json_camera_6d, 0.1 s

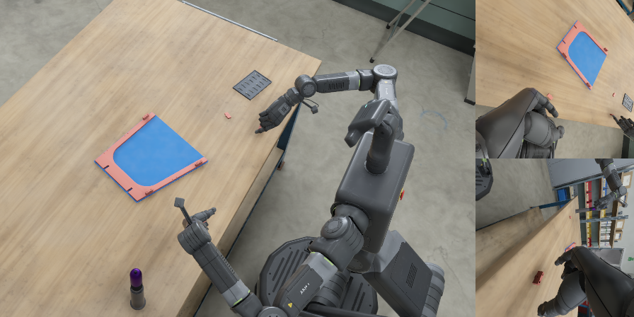R 93 -137 2086, -69 24 68, -33 73 -59, 57, tips 15 -4 124, 15 92 127, 6 44 74, -10 40 66, -21 39 60. L -90 165 1661, 55 -33 77, 71 -30 -64, 9, tips 15 -29 125, 16 -63 125, 6 -43 74, -10 -40 66, -21 -39 60. Base. Camera 1631, 12 -58 -80
{"right": {"position": [0.093, -0.137, 2.086], "rotation": [0.643, 0.635, 0.428, -0.332, 0.735, -0.591], "gripper": 0.057, "thumb": [0.015, -0.004, 0.124], "index": [0.015, 0.092, 0.127], "middle": [0.006, 0.044, 0.074], "ring": [-0.010, 0.040, 0.066], "little": [-0.021, 0.039, 0.060]}, "left": {"position": [-0.090, 0.165, 1.661], "rotation": [-0.440, -0.895, -0.075, 0.710, -0.295, -0.639], "gripper": 0.009, "thumb": [0.015, -0.029, 0.125], "index": [0.016, -0.063, 0.125], "middle": [0.006, -0.043, 0.074], "ring": [-0.010, -0.040, 0.066], "little": [-0.021, -0.039, 0.060]}, "base": [0.000, 0.000, 0.000]}

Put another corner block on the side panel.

{"right": {"position": [0.094, -0.134, 2.092], "rotation": [0.637, 0.639, 0.431, -0.340, 0.735, -0.587], "gripper": 0.045, "thumb": [0.015, 0.009, 0.124], "index": [0.015, 0.088, 0.125], "middle": [0.006, 0.044, 0.074], "ring": [-0.010, 0.040, 0.066], "little": [-0.021, 0.039, 0.060]}, "left": {"position": [-0.090, 0.165, 1.661], "rotation": [-0.440, -0.895, -0.075, 0.710, -0.295, -0.639], "gripper": 0.008, "thumb": [0.015, -0.030, 0.125], "index": [0.016, -0.064, 0.125], "middle": [0.006, -0.043, 0.074], "ring": [-0.010, -0.040, 0.065], "little": [-0.021, -0.039, 0.060]}, "base": [0.000, 0.000, 0.000]}
